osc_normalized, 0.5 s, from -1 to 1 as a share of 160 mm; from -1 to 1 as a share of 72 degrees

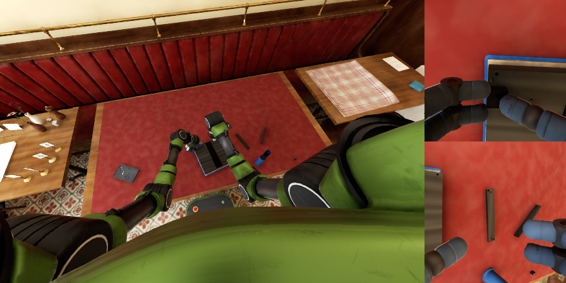R 517 -195 959, 29 -58 -76, 33 -69 65, 47, tips 0 -32 130, 12 31 131, -12 32 131. L 518 13 808, 0 0 -100, 17 -99 0, 8, tips 0 12 129, 12 -13 131, -12 -13 131. Base. Camera 95 -14 1737, 43 -10 -90, -23 -97 0

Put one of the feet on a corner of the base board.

[0.000, 0.000, 0.000, 0.000, 0.000, 0.000, 0.26, 0.000, 0.000, 0.000, 0.000, 0.000, 0.000, 0.000, 0.000, 0.000, 0.043, 0.014, -0.040, -0.008, -0.004, 0.018, 1.00, 0.000, 0.000, 0.000, 0.000, 0.000, 0.000, 0.000, 0.000, 0.000, 0.000, 0.000, 0.000]
